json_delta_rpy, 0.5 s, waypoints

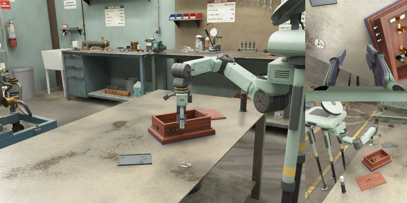R 576 173 891, 0 -1 -100, 52 -86 1, 58. Base. Camera -55 1309 1359, 55 -79 -27, -82 -57 -3

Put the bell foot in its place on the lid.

{"arm": {"position": {"x": -71.7, "y": 112.0, "z": -51.5}, "rotation": {"roll": 0.7, "pitch": -0.1, "yaw": 35.1}}}
